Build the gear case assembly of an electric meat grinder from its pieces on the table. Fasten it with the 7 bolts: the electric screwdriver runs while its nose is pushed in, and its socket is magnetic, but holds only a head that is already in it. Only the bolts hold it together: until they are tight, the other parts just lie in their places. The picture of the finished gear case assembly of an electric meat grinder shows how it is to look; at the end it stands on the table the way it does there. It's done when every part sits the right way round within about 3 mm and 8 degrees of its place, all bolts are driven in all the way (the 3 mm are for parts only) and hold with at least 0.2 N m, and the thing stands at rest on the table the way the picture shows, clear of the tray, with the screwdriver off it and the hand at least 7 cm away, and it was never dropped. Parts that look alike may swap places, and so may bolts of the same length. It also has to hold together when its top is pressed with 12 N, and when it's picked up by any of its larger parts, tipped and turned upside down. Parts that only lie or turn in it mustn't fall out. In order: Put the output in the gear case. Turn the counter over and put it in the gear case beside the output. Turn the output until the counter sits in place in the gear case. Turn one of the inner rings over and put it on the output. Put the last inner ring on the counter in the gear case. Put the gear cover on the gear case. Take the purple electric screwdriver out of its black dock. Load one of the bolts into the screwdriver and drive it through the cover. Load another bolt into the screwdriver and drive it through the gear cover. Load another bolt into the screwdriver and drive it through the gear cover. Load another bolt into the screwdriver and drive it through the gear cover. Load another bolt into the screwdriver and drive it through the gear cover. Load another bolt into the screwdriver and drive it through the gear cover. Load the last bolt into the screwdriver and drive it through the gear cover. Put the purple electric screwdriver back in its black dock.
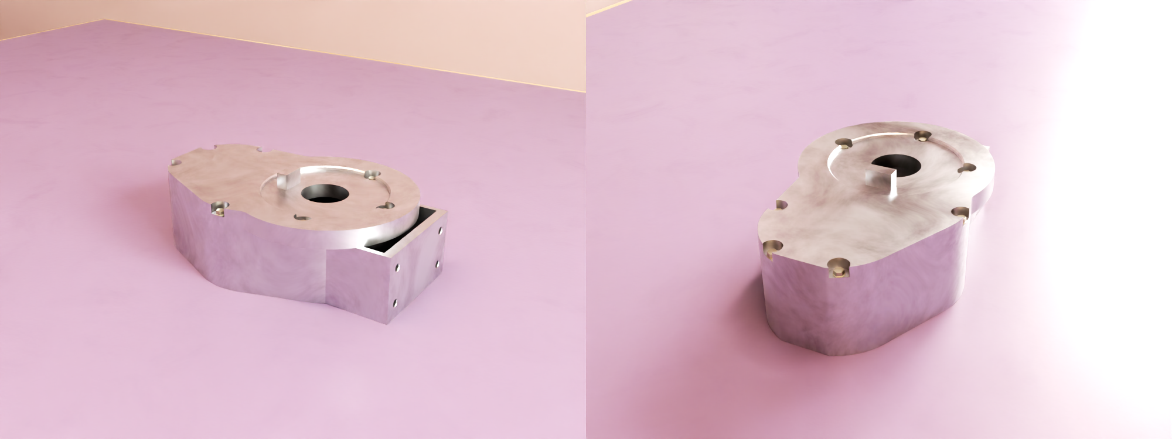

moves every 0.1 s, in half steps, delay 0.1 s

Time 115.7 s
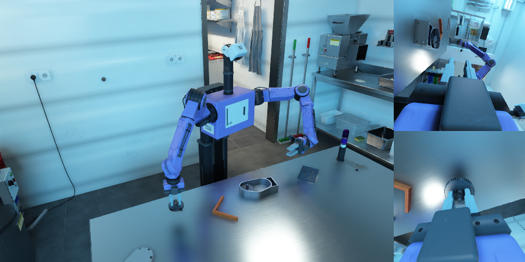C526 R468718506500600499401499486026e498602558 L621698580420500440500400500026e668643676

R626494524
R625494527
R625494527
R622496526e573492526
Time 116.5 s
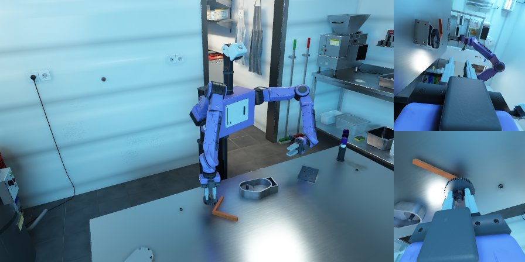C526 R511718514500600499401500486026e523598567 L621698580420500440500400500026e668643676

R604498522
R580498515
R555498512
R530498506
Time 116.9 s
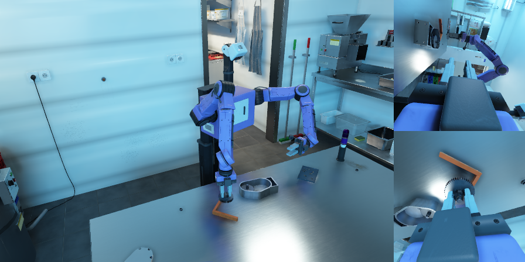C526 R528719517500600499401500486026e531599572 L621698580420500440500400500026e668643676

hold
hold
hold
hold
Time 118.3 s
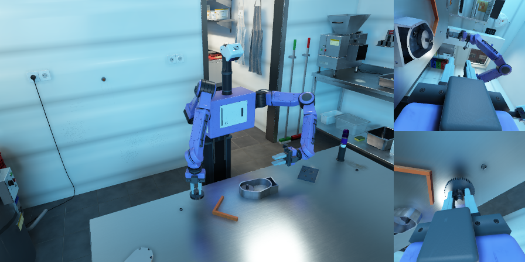C526 R479719529501600499402501521026e498597577 L586698556404500472500400500026e660644628

R501496502 L501500502500500500500 B500500444
R522494490501496502500 L520500508500496500500 B500500456
R543494478501492502500 L539500513500492500500 B500500471
R561494469500488500500 L556500518500486500500 B500500488
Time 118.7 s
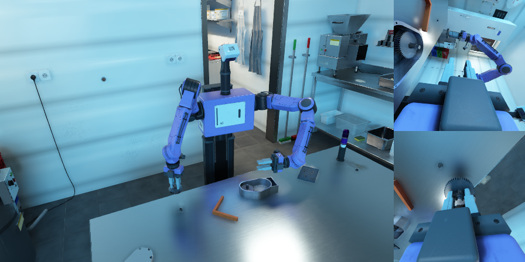C526 R459719539500600499407500536026e488597583 L569698549401500487500400500026e655644613

R570494464500484500500 L563498522500484500500
R565494468500486500500 L559498521500486500500
R547496477500490500500e531510497 L540500517500490500500
R525498487500494500500 L521498510
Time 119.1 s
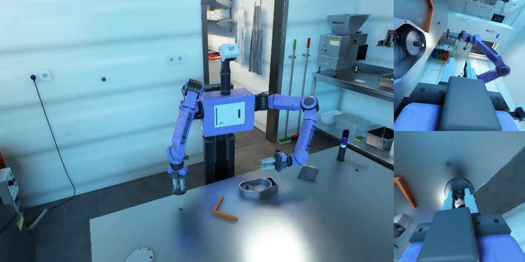C526 R469718534500600500404500529026e494599582 L578698552402501479499400500026e661643620

R511498494 L508500504
hold
hold
hold
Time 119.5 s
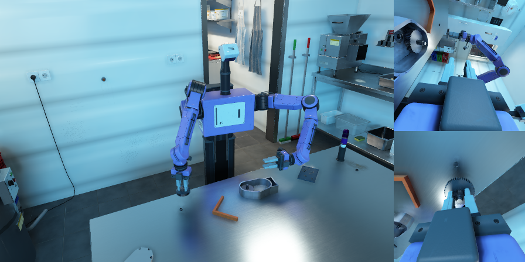C526 R471719533500600500404500528026e495600582 L579698553403501478499400500026e662643621

hold
hold
hold
hold
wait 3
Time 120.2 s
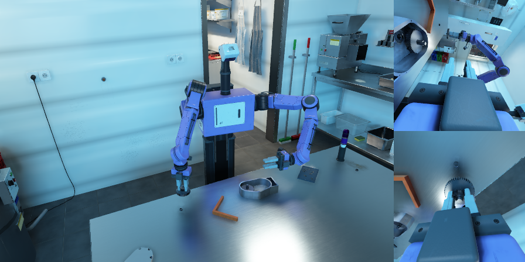C526 R471719533500600500404500528026e495600582 L579698553402501478499400500026e662643621

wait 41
R510498505499500496500
R534500511497498486500e488490507
R567502520493496475500
R600496529489492459500e453472517
R625484533488486443500e426470519
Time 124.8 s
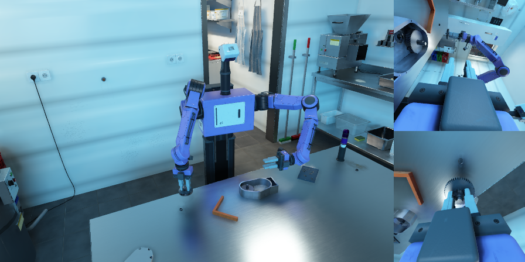C526 R478719535509600497404510526026e491597584 L579698553402501478499400500026e662643621

R646462532488478426500e400476517
R660436529488470409500e378490510
R660408525490464397500e379510500
R645388519493462394500e392526490
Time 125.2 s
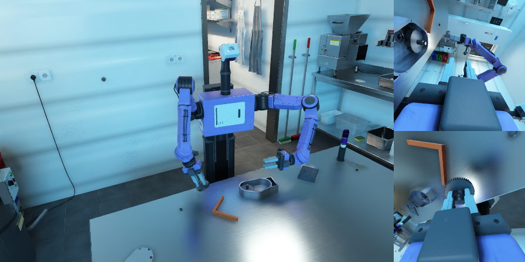C526 R503713540552585495415552512026e473594586 L579698553402501478499400500026e662643621

R623374515497464399500e415536482
R600366512503468408500e431540480
R580358509505472415500e445536484
R564352506509476424500e454530489
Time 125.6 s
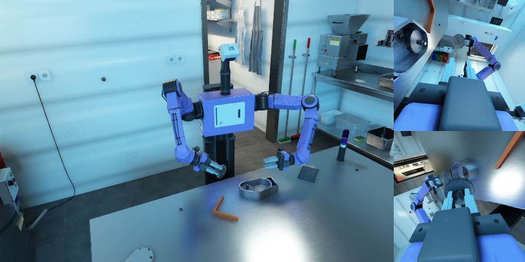C526 R524692542590543509457590497026e461600583 L579698553403501478499400500026e662643621

R547350506510482433500e459520498
R531360504510488445500e464510507
R516390503507492461500
R507434502504496477500
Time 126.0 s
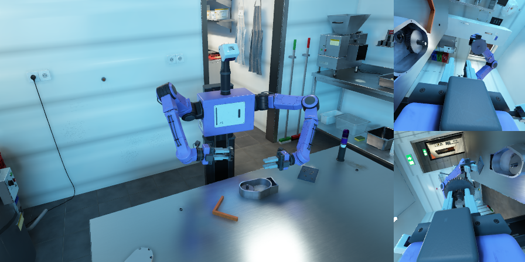C526 R532668543598507519493600499026e455602584 L579698553402501478499400500026e662643621

R503470503
R501490502
hold
hold
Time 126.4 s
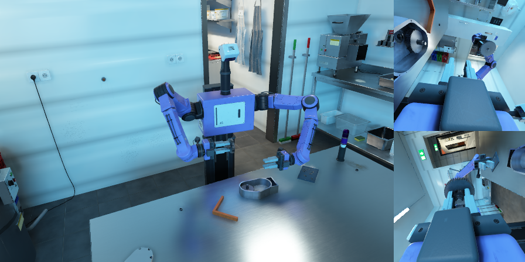C526 R532663543598500521500600501026e453602585 L579698553402501478499400500026e662643621

hold
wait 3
R505504502501500497500e509502495 L493500498
R510512503 L482500498
R523532504 L466498493
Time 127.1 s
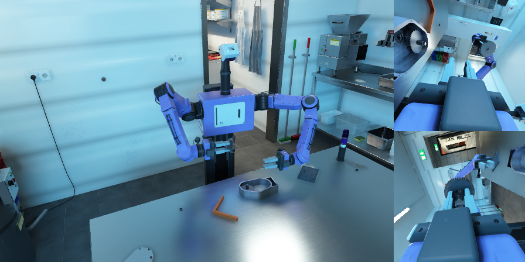C526 R533664543598500521500600501026e454602584 L578698553402501478499400500026e661643621

R534550505 L452498490
R548570508499500498500 L447498489
R557586511e547548447 L454498491
R564596513 L471498496
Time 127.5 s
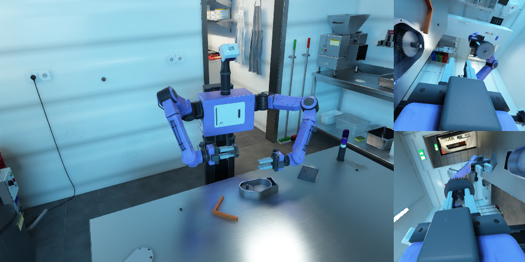C526 R540675544598499521501600501026e459609577 L570698551402501478499400500026e659644617

R566598512
R562592512
R555584512e550562461
R544566510
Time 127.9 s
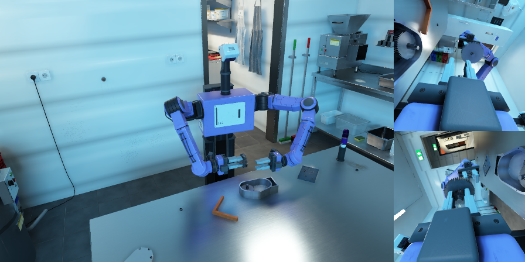C526 R551691546598499521501600501026e468620568 L568698550402501478499400500026e658644616

R532546507
R519524506
R508510504
hold
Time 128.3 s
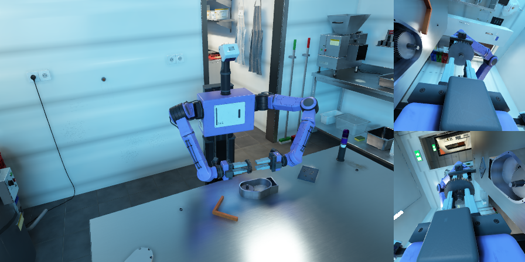C526 R555697546598500521500600501026e472625565 L568698551402501478499400500026e658644616

L498500501
hold
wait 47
L496498499
L486498497
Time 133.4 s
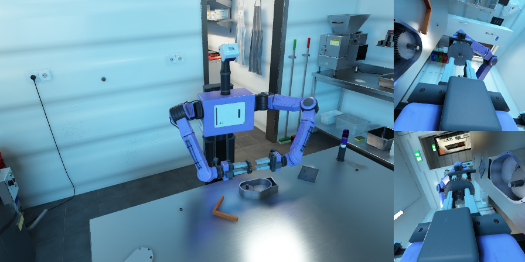C526 R555698546598500521500600501026e472625565 L568698550402501478499400500026e658644616

L476498492
L465498487
L465498487498502501500
L469498490
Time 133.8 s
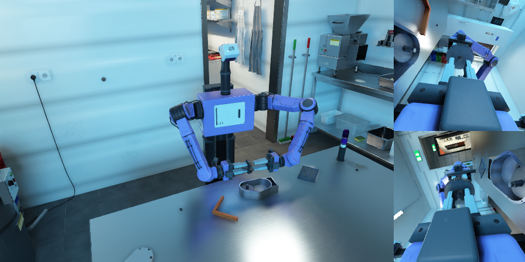C526 R555698546598500521500600501026e472625565 L563697548402500478500400500026e656645613

L477498496
L487498498
L494498500
hold
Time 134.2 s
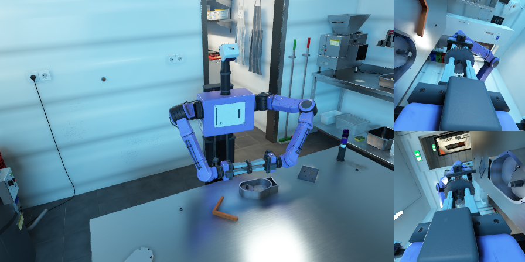C526 R555698546598500521500600501026e472625565 L560697548402500479500400500026e654645611

hold
L498500501500500500474
hold
hold
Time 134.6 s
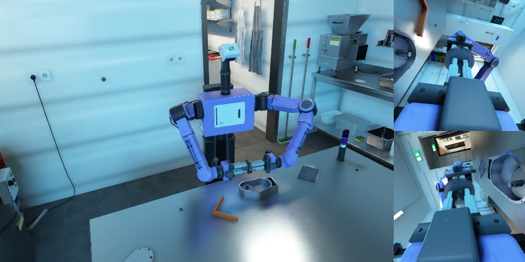C526 R555698546598500521500600501026e472625565 L560697548402500479500400500011e654645611

hold
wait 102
Le510518511
Le521540522
Le524556532
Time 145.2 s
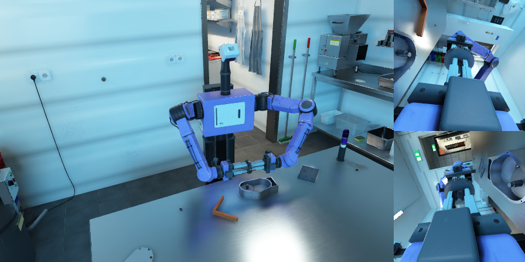C526 R555698546598500521500600501026e472625565 L560697548402500479500400500011e656648613

R503496501e503498497 L501498502e523560534
Le519560534
Le514558531
Le508558529
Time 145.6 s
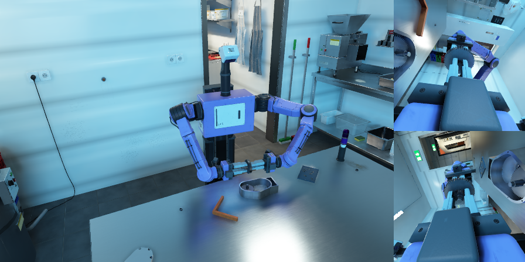C526 R555697546598500521500600501026e473624565 L560697548402500479500400501011e659658618

Le506548523
hold
hold
hold
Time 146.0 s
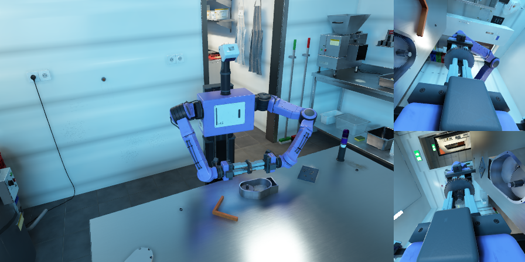C526 R555698546598500521500600501026e473625565 L560697548402500479500400500011e660664621

hold
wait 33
Re466514500
Re432532499
R501498502e410548503
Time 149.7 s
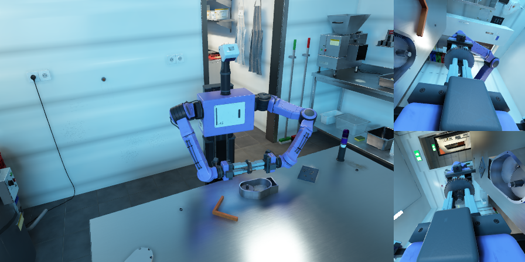C526 R555698546598500521500600501026e469627565 L560697548402500479500400500011e660664621

Re405560507
Re409568512
Re414572516
Re425574521
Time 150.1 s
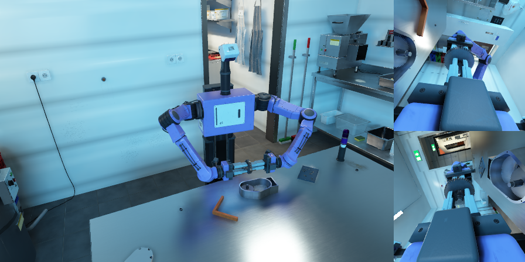C526 R555698547598500521500600501026e453637567 L560697548402500479500400500011e660664621

Re434576524
Re443576525
Re450574527 Le497496499
Re459574528
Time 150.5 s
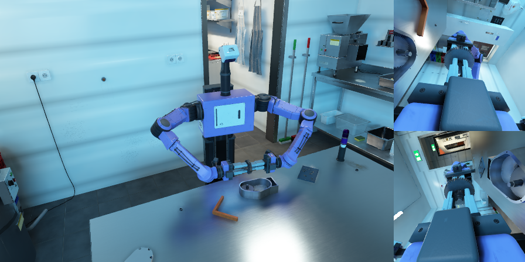C526 R555698547598500521500600501026e443650571 L560697548402500479500400500011e660665621

Re467572527
Re472572529
R500498500e479570529
Re485550523
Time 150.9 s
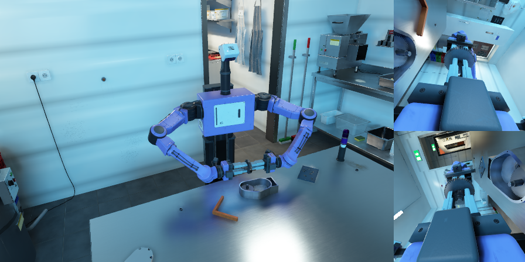C526 R555698547598500521500600501026e438662576 L560697548402500479500400500011e660664621

R500496500
hold
hold
hold
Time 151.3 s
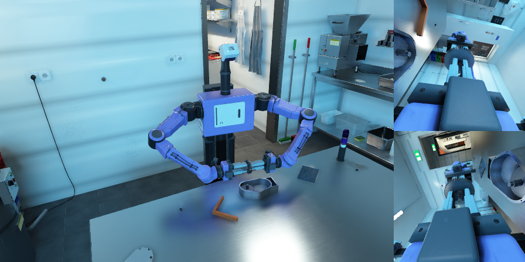C526 R555698546598500521500600501026e437665577 L560697548402500479500400500011e660664621

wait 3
L500500500
hold
R501496502500500500515 L500498500
R501496502500500500509
hold
hold
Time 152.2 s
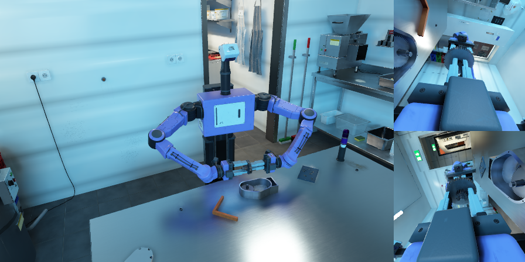C526 R555697546598500521500600501035e437665577 L560698548402501479499400500011e660663621

R496502501 L501496502
R489502500 L503496503
R478502497 L508498504
R461502491 L517498505
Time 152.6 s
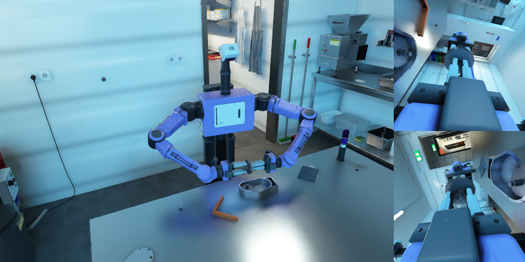C526 R554697546598500521500600501035e436665578 L561697548402501479499400500011e660663621

R444504486498498507500 L525498506501500497500
R431512480494492519500 L534500500502498489500
R424522479488486536500 L541500496506498476500
R422538477481478558500 L546500487510498462500
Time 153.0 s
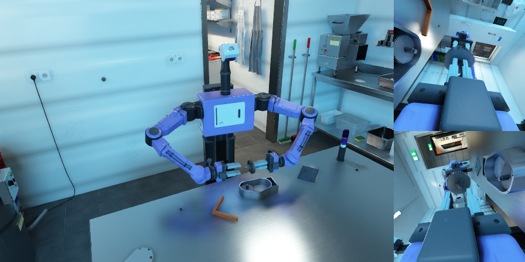C526 R543699543597509524491600498035e432660580 L566698548403508478493400498011e662660623

R421550476475474573500e501434491 L554502480511498449500
R418556473469472584500 L559502474515498441500
R416558467464470588500 L564500472515496437500e487388488
R412558464458470588500 L569500468517492436500
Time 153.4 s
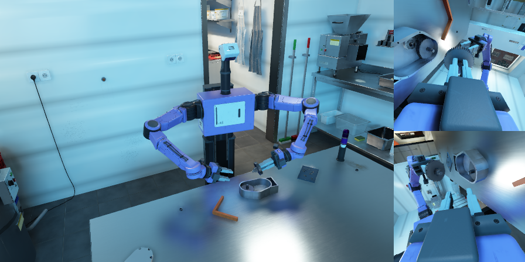C526 R530708540577554533451584478035e433649578 L575699544411540479461409490011e662642622

R412554462455470587500 L575498466517490436500
R410550463450470584500 L579496465517488436500
R410544463448470581500e531442486 L579494465519486436500
R415540461448472574500 L576494464522482437500
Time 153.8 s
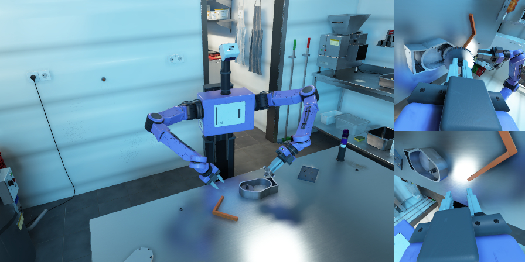C526 R515717534536590524425543449035e438638575 L588699538434573481431431478011e655623619

R425534463451474565500 L564494466522478439500
R442524470460480549500 L538500476523474441500
R461514480471486532500 L503506490524470444500
R479506489 L463514509525464451500
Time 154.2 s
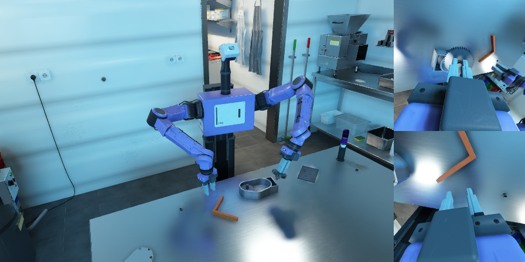C526 R504722529504600503425505434035e442632574 L596700534466593486416463459011e637608612

L431520527525458457500
L413526540523450464500
L406528547521446471500e353480481
L408528546517446481500
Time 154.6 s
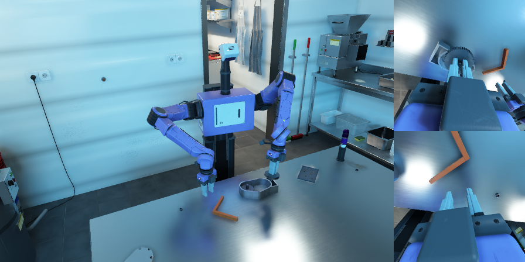C526 R503723528501600501426501433035e442631574 L583705539492599494426490433011e610600607

R501498502501500502500 L419524540513452489500
L438518529508462493500
L458510520505474496500
L478504510
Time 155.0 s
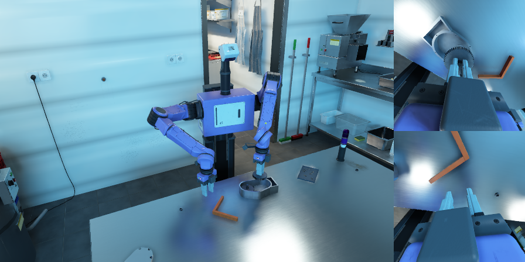C526 R503723528500600501426501433035e443631574 L571709545498600499444498417011e596600606

L489500506500494500500
hold
L500496500
hold
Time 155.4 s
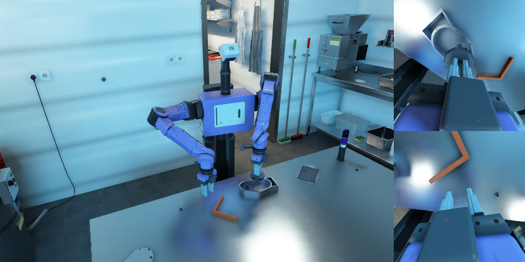C526 R503723528500600501426501433035e443631574 L570709545498600499446498416011e594600606

L500496500
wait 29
L501500502
L501512502500502500500
L501526502497504499500
L503538501496506499500
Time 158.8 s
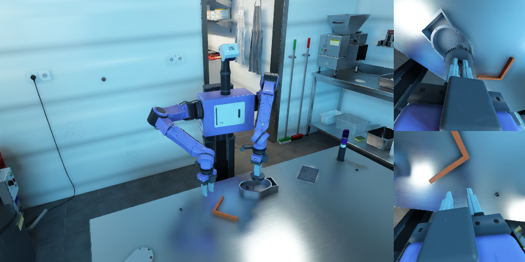C526 R503723528500600501426501433035e443631574 L570711545498600499446498416011e594601605

L503544501
L503548501498504501500
L501548502
L500546500
